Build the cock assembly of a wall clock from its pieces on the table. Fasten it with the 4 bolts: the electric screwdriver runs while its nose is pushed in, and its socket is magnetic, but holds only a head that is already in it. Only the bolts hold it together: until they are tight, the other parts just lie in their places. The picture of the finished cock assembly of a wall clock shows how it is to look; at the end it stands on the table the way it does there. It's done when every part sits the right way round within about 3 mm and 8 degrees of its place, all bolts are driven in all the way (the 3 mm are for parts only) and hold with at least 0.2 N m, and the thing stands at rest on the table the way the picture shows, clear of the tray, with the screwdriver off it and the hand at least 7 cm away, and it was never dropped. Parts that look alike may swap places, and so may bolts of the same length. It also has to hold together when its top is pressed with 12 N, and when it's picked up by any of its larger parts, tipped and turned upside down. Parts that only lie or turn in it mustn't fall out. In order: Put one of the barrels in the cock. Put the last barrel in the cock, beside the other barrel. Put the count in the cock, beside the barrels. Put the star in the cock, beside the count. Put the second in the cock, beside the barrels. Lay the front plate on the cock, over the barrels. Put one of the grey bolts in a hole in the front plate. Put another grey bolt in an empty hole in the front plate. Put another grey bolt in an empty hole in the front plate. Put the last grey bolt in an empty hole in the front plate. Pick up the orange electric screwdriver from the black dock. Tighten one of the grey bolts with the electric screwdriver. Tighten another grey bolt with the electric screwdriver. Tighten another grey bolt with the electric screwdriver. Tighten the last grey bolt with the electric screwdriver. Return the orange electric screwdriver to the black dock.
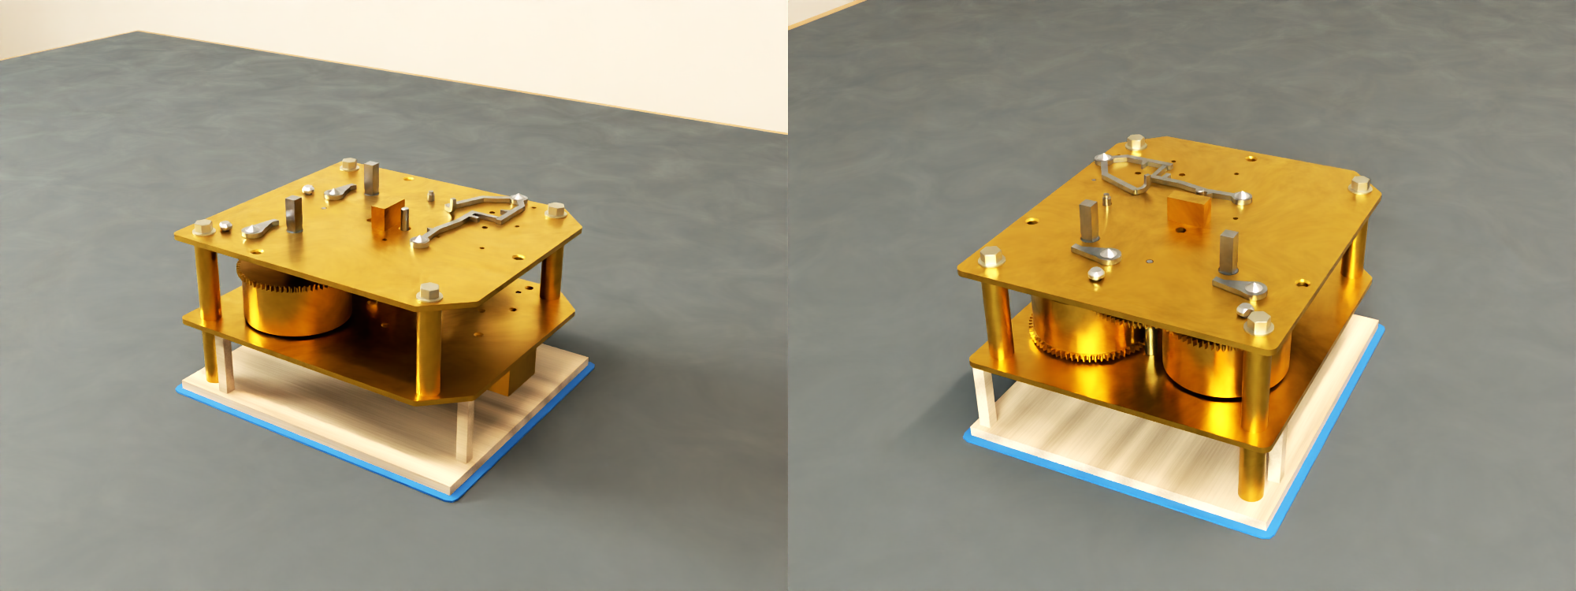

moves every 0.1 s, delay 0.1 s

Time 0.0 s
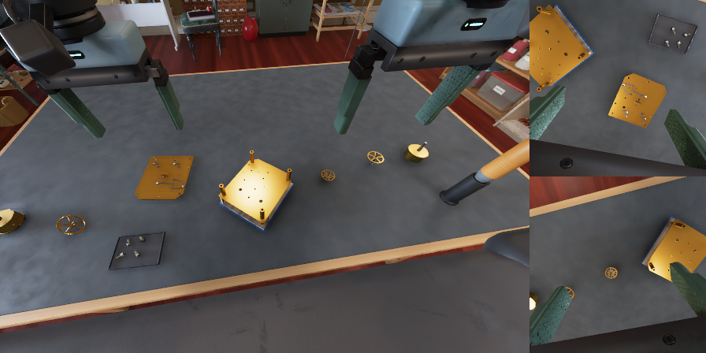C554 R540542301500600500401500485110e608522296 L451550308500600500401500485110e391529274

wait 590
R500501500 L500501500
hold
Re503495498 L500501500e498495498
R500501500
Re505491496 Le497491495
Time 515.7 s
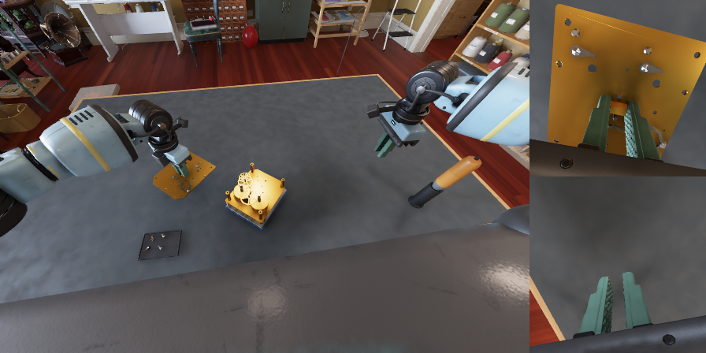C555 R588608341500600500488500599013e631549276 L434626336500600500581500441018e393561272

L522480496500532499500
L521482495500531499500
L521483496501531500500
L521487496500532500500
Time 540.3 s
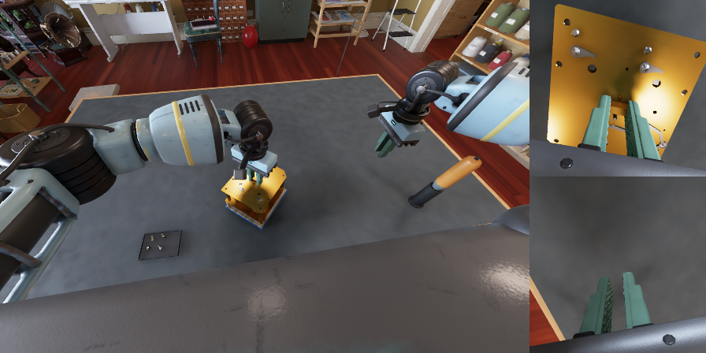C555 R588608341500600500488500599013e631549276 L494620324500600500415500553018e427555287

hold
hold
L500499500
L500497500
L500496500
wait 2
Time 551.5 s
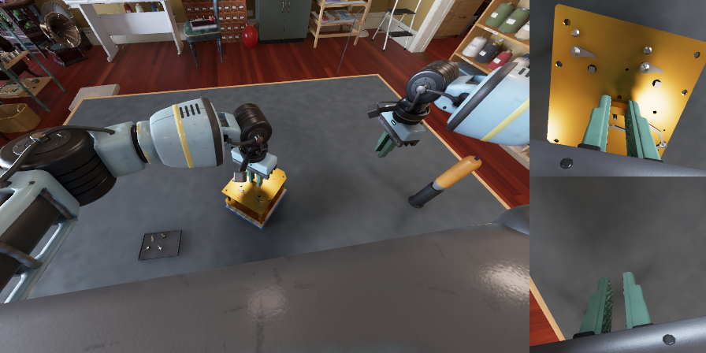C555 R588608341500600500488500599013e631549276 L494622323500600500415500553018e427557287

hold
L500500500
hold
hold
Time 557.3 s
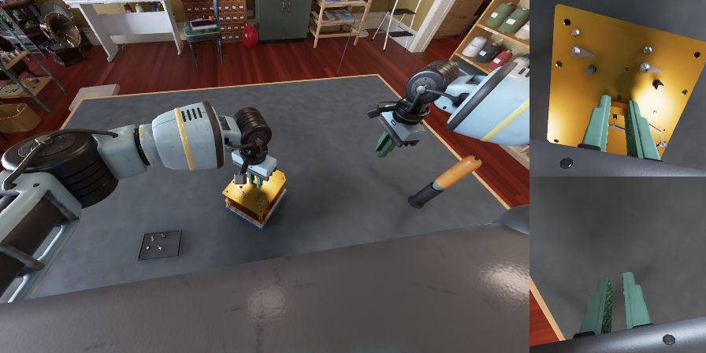C555 R588608341500600500488500599013e631549276 L494624323500600500415500553018e427558287

hold
L500500500
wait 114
L500501500500500500515
hold
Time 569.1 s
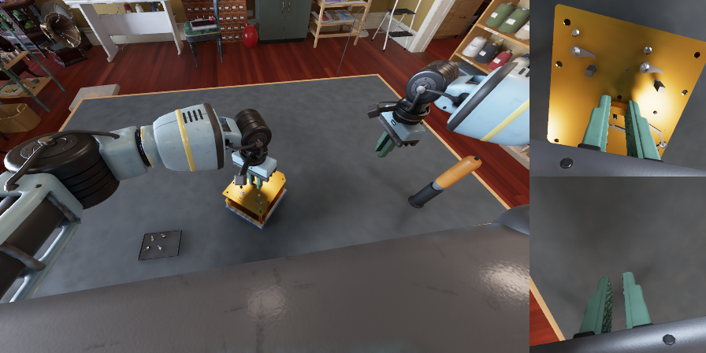C555 R588608341500600500488500599013e631549277 L494625324500600500415500553018e427558287

hold
hold
hold
L501498500
L501495500
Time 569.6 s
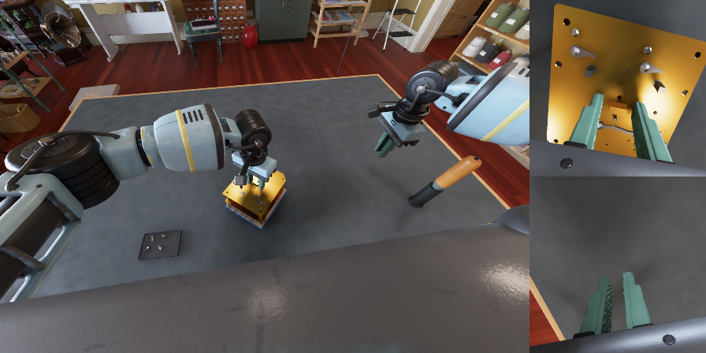C555 R588608341500600500488500599013e631549277 L494625324500600500415500553033e427558287

L501489500
L500485499
L500483499
L500483499
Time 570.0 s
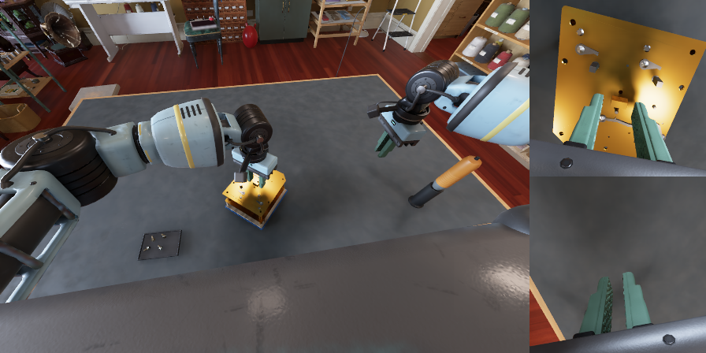C555 R588608341500600500488500599013e631549276 L494621323500600501415500553033e427556287

L500486500
L499492501
L499496501
hold
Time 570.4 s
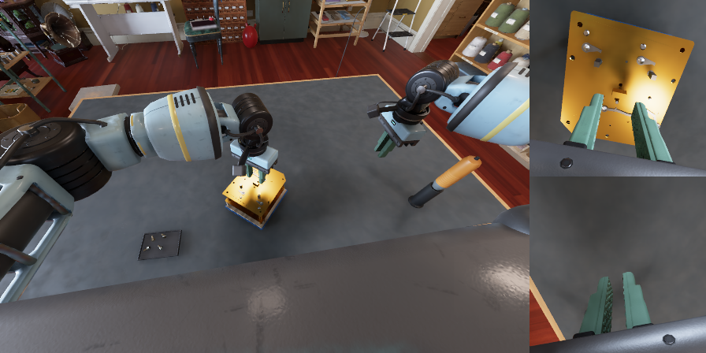C555 R588608341500600500488500599013e631549277 L494616323500600500415500553033e426553287

hold
hold
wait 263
L500500500500500500503
L497500498500498500500
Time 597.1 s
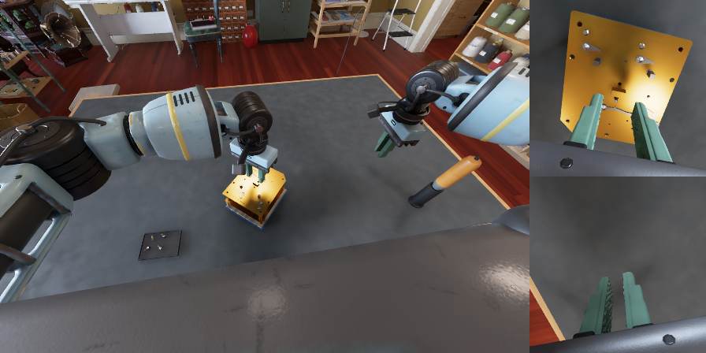C555 R588608341500600500488500599013e631549277 L494615323500600500415500553034e426553287

L493500495500496501494
L484500490501490502500
L476500485503484503500
L468501481504480503500
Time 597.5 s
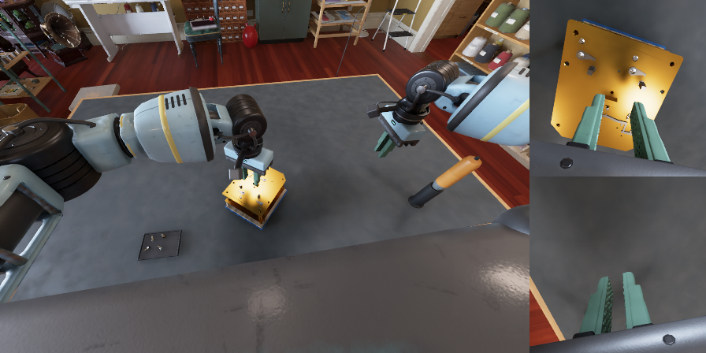C555 R588608341500600500488500599013e631549276 L489615320498600502410498543030e422553287

L463501477504477503496
L460502475504475504500
L460502473504474504500
L461505473505474503500
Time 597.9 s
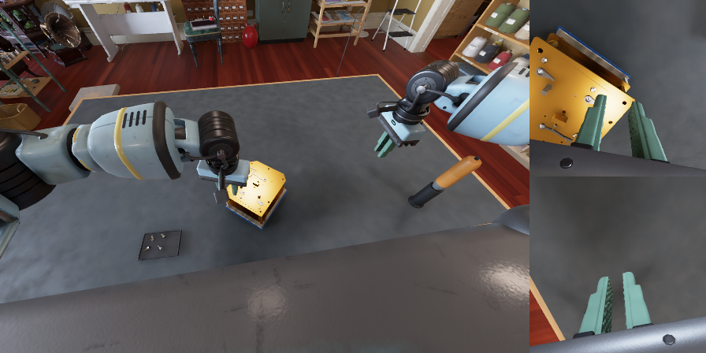C555 R588608341500600500488500599013e631549277 L473616310492599507401491509026e408552282

L461509474506475503500
L462512475506476502500
L462514476506476502503e471505479
L463516476506476502500
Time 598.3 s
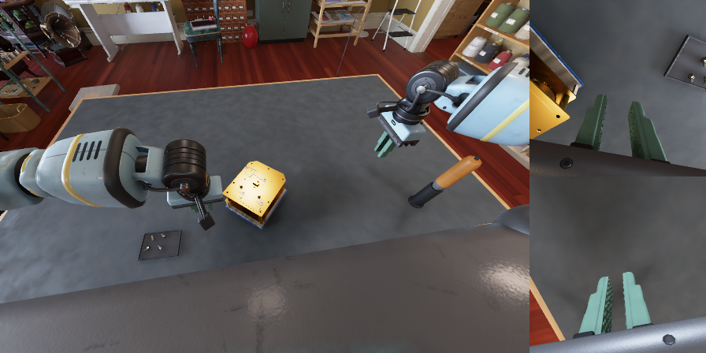C555 R588608341500600500488500599013e631549277 L457620299485598511405489471026e393554274

L464516476507476502496
L464516477508477502500
L464518477508477501500
L465518478508478501500
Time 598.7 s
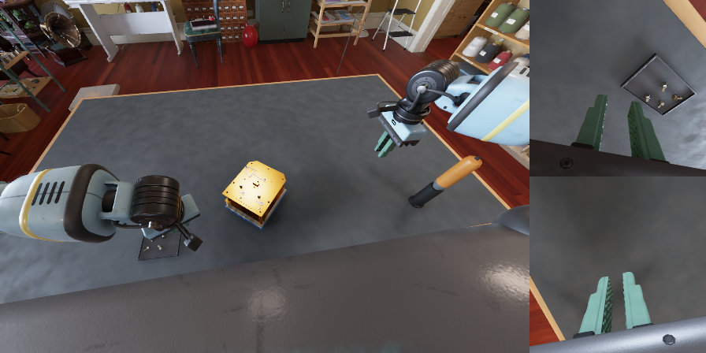C555 R588608341500600500488500599013e631549276 L441626289478596516421492439025e381557263

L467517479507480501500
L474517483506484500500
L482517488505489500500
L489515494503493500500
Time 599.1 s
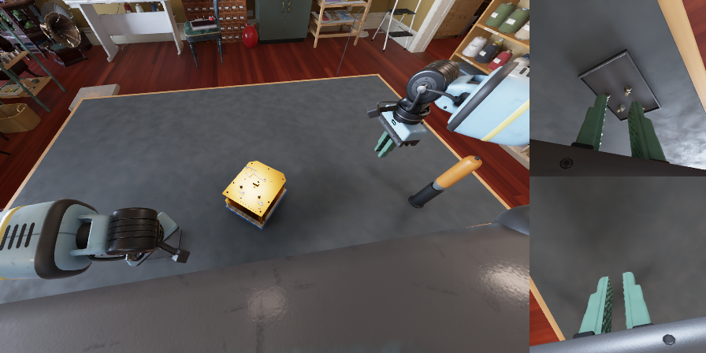C555 R588608341500600500488500599013e631549276 L428634280473594519441499420025e372562250

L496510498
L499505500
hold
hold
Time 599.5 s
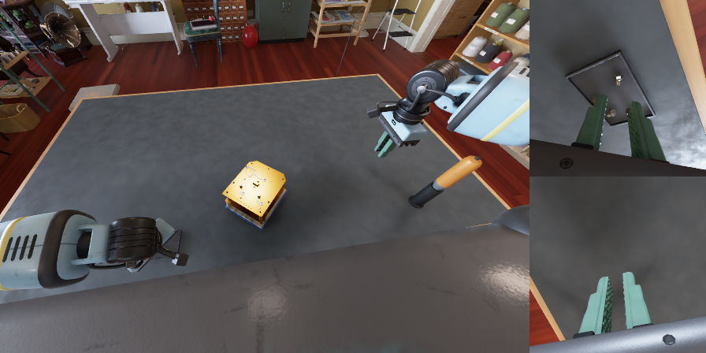C555 R588608341500600500488500599013e631549276 L426638279472594519444500417025e371564247

hold
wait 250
L498499501500503500500
L494497503500506500500
L489495506500511500500
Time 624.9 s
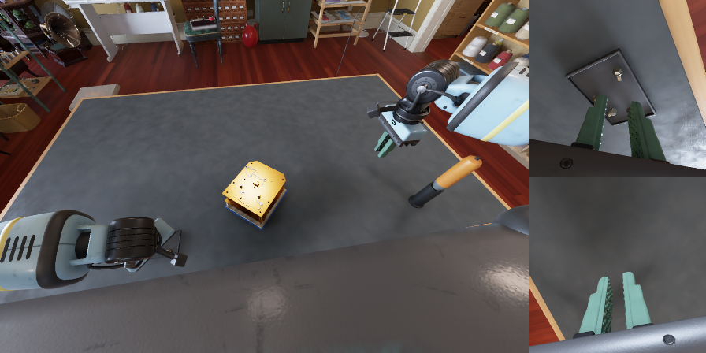C555 R588608341500600500488500599013e631549276 L426637280473594520442500419025e371563247

L484493509500516500500
L482496510500517500500
L484501509500515500500
L490505505500510500500e495493492
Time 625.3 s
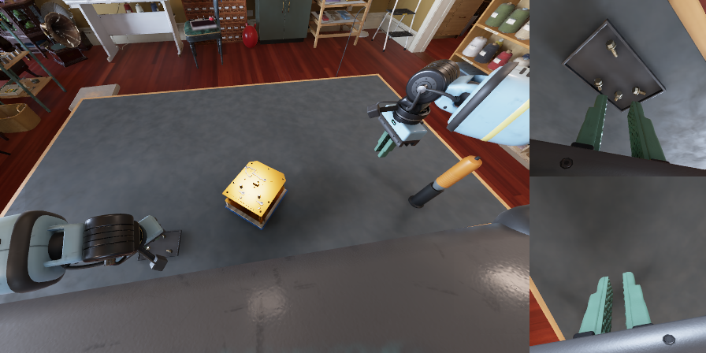C555 R588608341500600500488500599013e631549276 L419636283478594525425500434025e366558240

Re500496500 L496506502
L500504501
L500502500
L500502499
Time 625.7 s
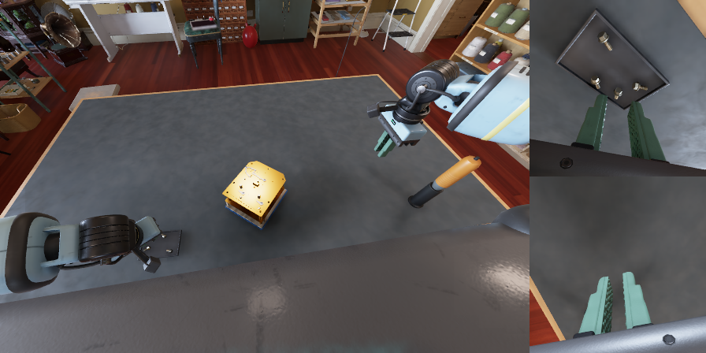C555 R588608341500600500488500599013e631548277 L417638285479594527421500438025e365557238

hold
hold
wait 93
L500500500500500500503
L500501500
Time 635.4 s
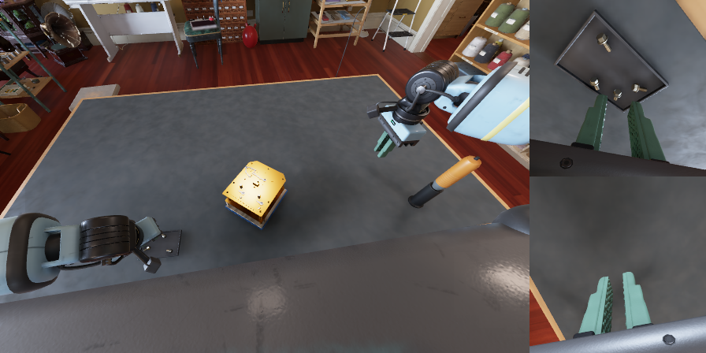C555 R588608341500600500488500599013e631548277 L417638284479594527421500438025e365557238

L499503501500500500492
L498507502
L498509502500500500491
L498509502500499501500
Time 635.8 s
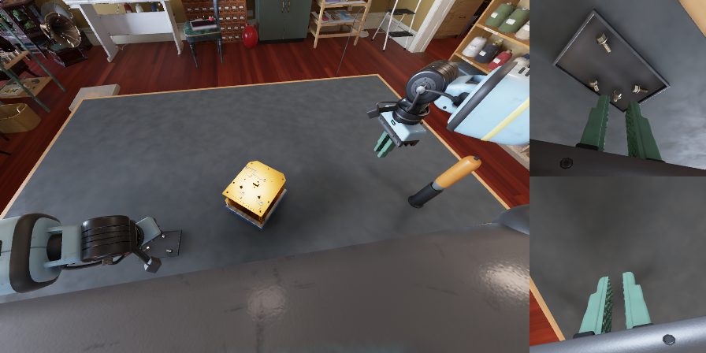C555 R588608341500600500488500599013e631548277 L417640285479594527421500438020e365558238

L498509503
L498509503
L498508503
L499507502
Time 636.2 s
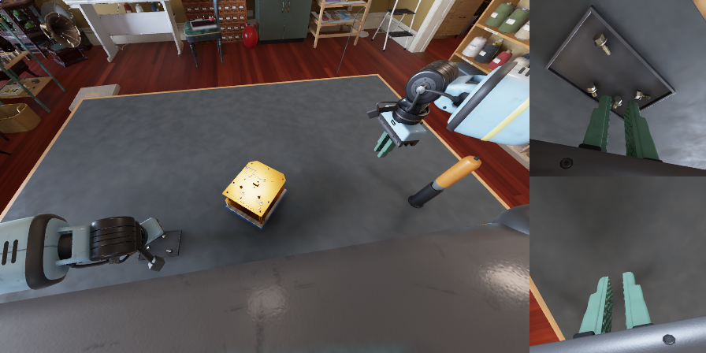C555 R588608341500600500488500599013e631548277 L416644286478594526422499437017e366559239

L499507502
L499505501
L499503501
L499502500
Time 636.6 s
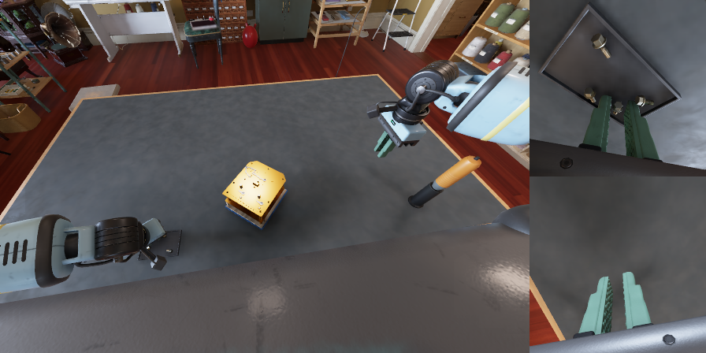C555 R588608341500600500488500599013e631548277 L416646287478594526422499438016e367561240

hold
L499502500500500500484
hold
hold
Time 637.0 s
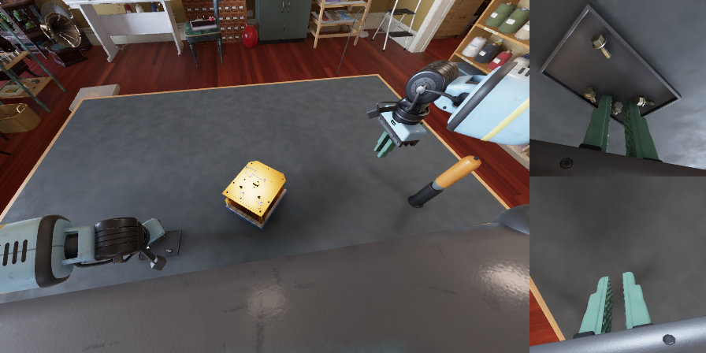C555 R588608341500600500488500599013e631548277 L416646287479594527422500438011e366561240

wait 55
L500501500
L503497500499499499500
L509491501497499497500
L520482503494500494500
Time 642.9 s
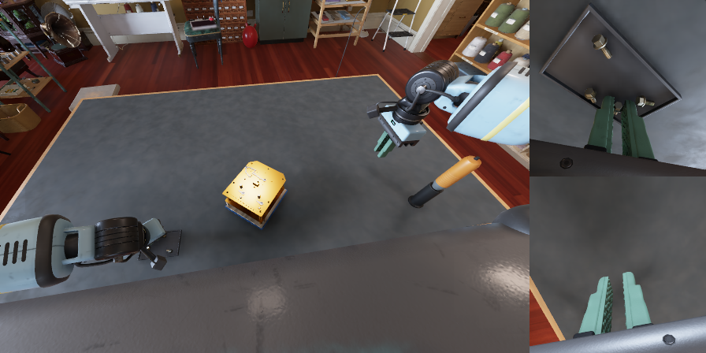C555 R588608341500600500488500599013e631548277 L416646287479594526422500437011e367561240

L531478505490500491500
L539479506487499489500
L543481507486499488500
L545482508486499487500
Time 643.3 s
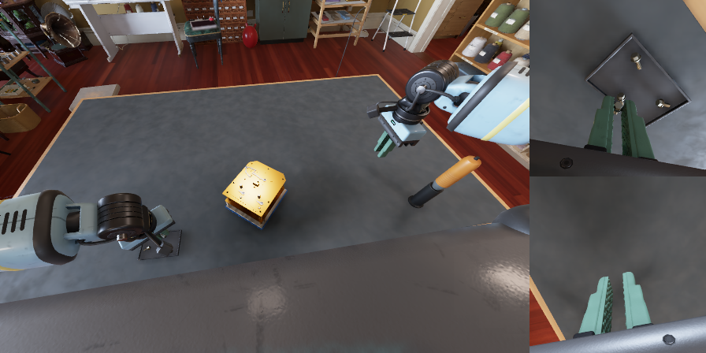C555 R588608341500600500488500599013e631548277 L428638289490599513423501437011e369558247

L545482508486499487500
L546483507485499487500e521499527
L545483507485499487500
L546483507485499486500
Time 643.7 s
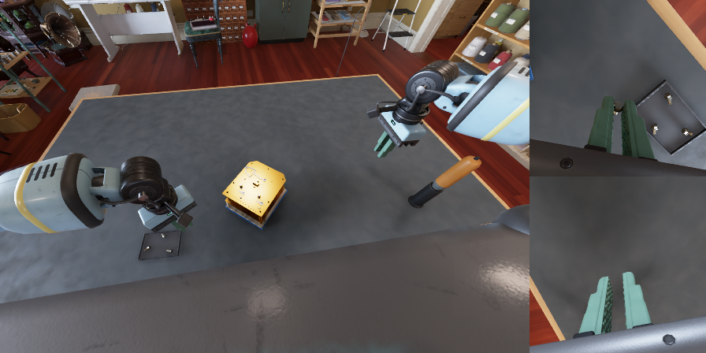C555 R588608341500600500488500599013e631548277 L448630292509599492424502435011e378558259

L547483506485499486500
L548482506485499487500
L547481507486499487500
L547481508486499487500
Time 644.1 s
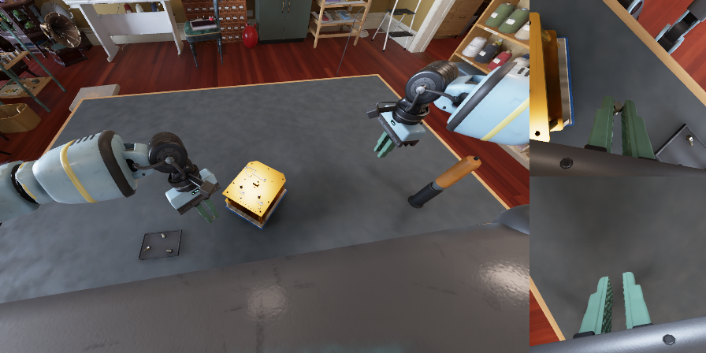C555 R588608341500600500488500599013e631548277 L468623295528591470425502434011e389561269

L546483507485499487500e533510519
L545488507485499487500
L542493508486499488500
L534501506489499491500
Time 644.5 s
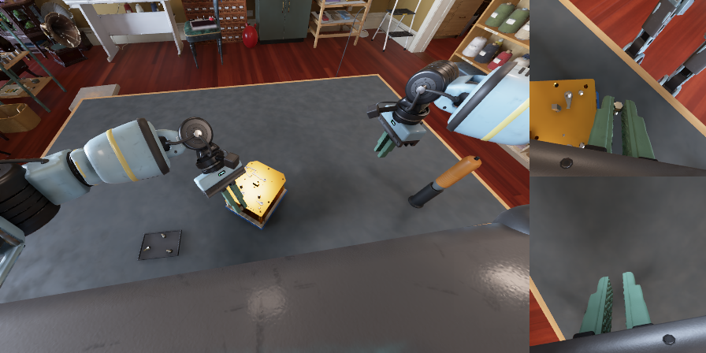C555 R588608341500600500488500599013e631548277 L488615298545575452426501432011e403565277

L523509505493500494500
L511514503497500496500
L503515501
L499513499
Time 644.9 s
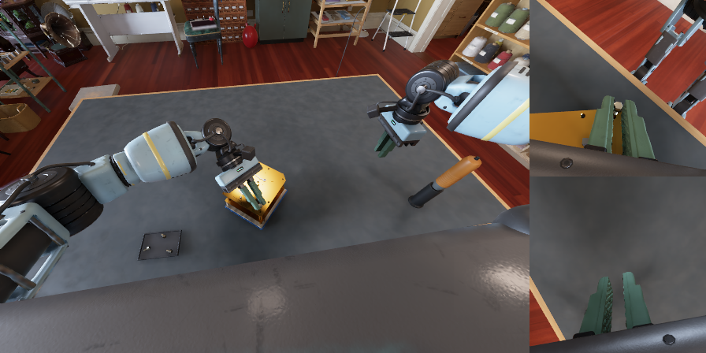C555 R588608341500600500488500599013e631548277 L498618301552564444426501432011e414572279

L499508500
L500504500
hold
hold
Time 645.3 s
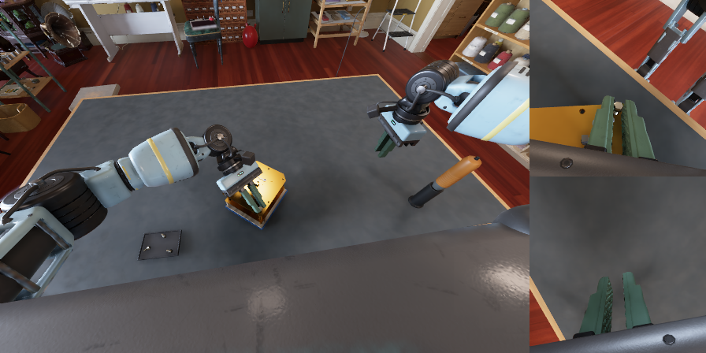C555 R588608341500600500488500599013e631548277 L498622301553564444427501432011e415574279

hold
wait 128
L499501499
hold
hold
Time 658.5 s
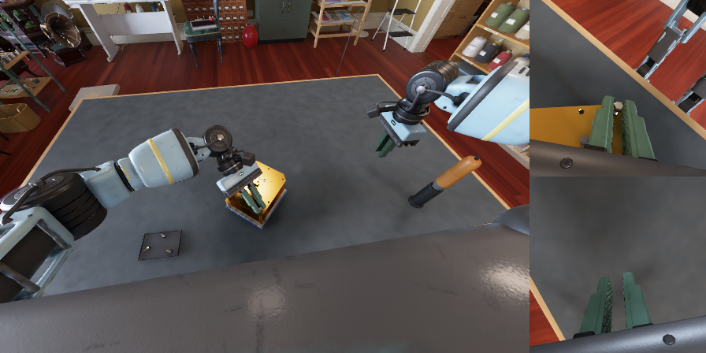C555 R588608341500600500488500599013e631548277 L498622300553564444427501432011e414574278

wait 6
L500501500
L500503499
L500503499
hold
L500501500
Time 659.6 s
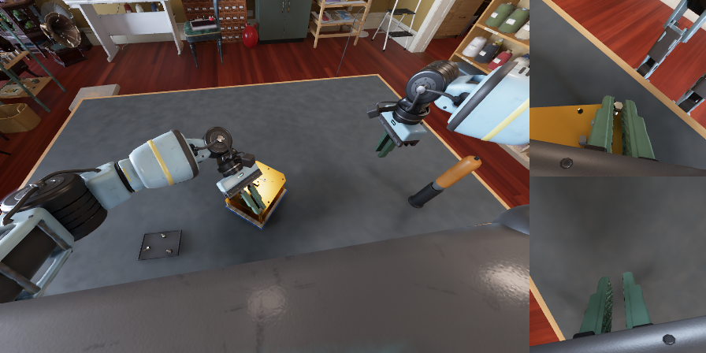C555 R588608341500600500488500599013e631548277 L498623300553564444427501432011e414574278

hold
hold
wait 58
L500500500499500500514
L500500500499500500506
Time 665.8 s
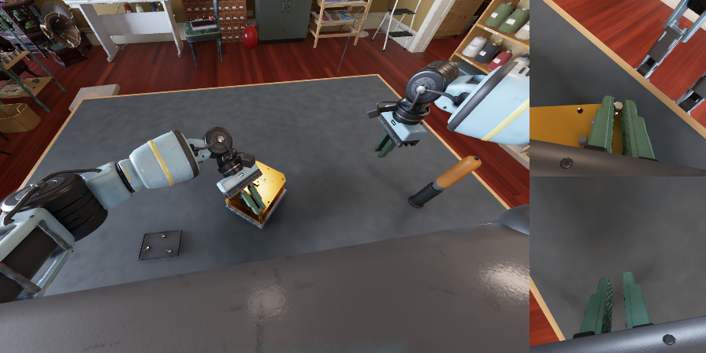C555 R588608341500600500488500599013e631548277 L498623300553564444427501432011e414574278

hold
hold
L500499500
L499497501
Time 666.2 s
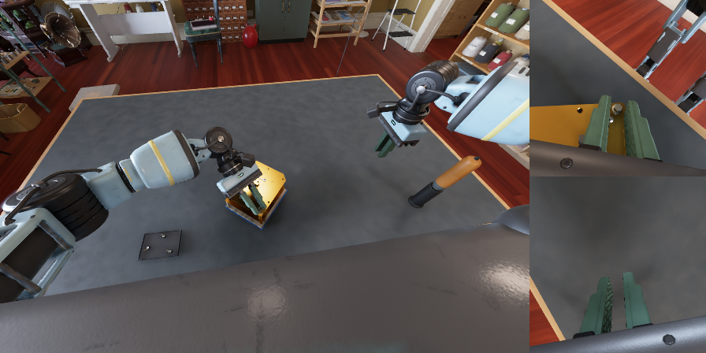C555 R588608341500600500488500599013e631548277 L498623300553564444427500432017e415574278

L497493503
L496489504
L496486505
L495484505
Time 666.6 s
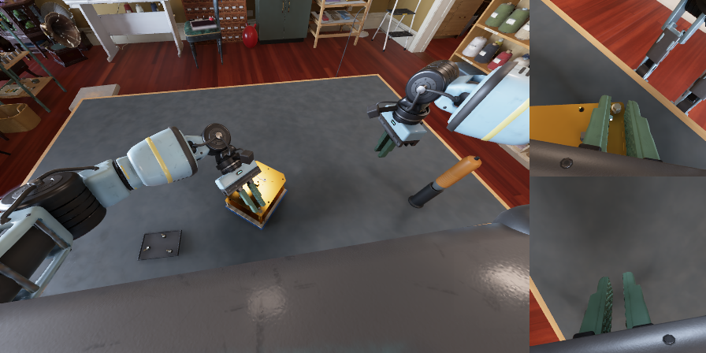C555 R588608341500600500488500599013e631548277 L497620301553564444427500432017e414573279

L495486504
L497491503
L499495502
hold
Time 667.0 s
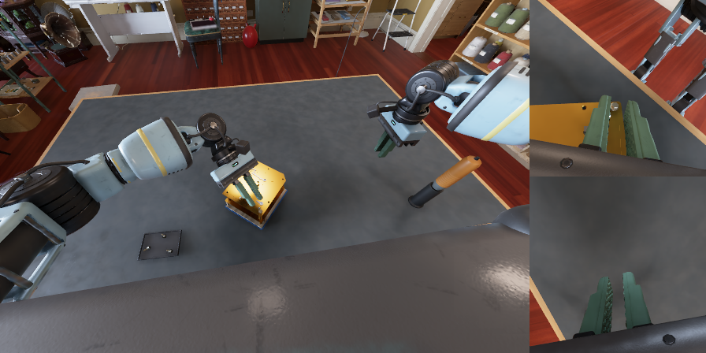C555 R588608341500600500488500599013e631548277 L495615303553564444427500432017e413570279

hold
hold
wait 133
L496500499500499503500
L491500497500497506505
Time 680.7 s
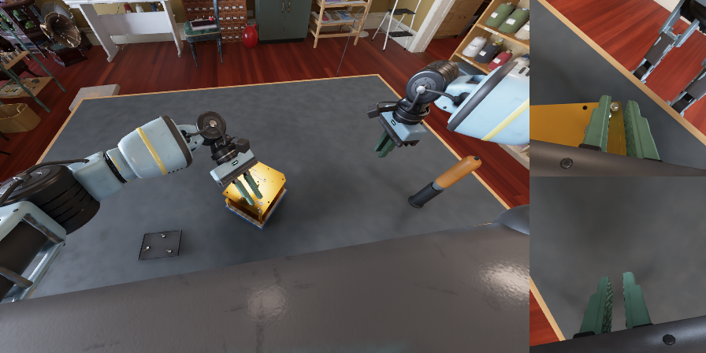C555 R588608341500600500488500599013e631548277 L495614303553564444427500432017e413570279

L481500495500495511500
L470501492499492517500e476481495
L460504490499488522500
L453506488500486526500
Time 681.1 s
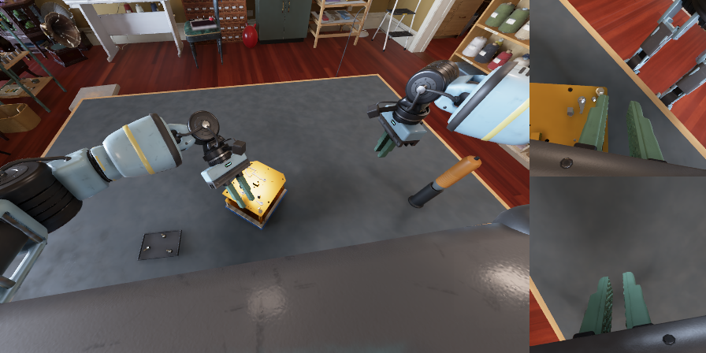C555 R588608341500600500488500599013e631548277 L488614301546571447433488427022e406565278

L450511486501484527500
L450514486502483527505
L451516486503483527500
L451515486504482526500e477482486
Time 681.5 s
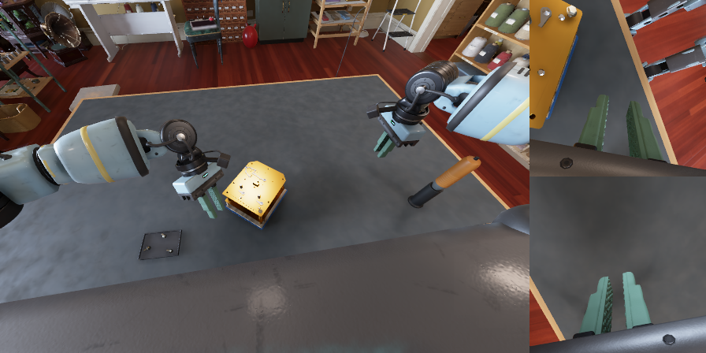C555 R588608341500600500488500599013e631548277 L467619295526586457461468414022e393557273

L451515486506481525497
L451514487507481525500
L451515488508481524500
L451516488510480523500
